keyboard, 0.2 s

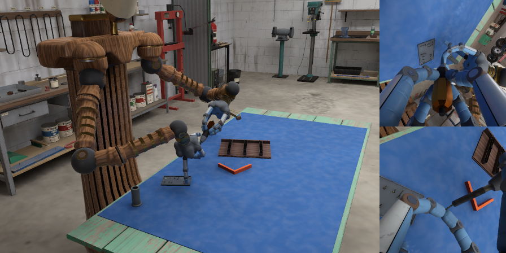R -4 738 1617, 22 77 60, 94 0 -34, 0, tips 0 -7 163, 132 0 168, 2 8 163, -132 0 168. L 78 629 1721, -51 62 -60, 66 -17 -73, 25, tips 0 21 179, 22 0 178, 0 -23 179, -21 0 178. Base. Camera 866, -1 33 94, 100 3 0

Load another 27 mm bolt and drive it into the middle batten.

R> a7 f8 s9 index 2 0 -2 middle -1 1 1 ring -1 0 -1 L> x15 index 0 0 -1
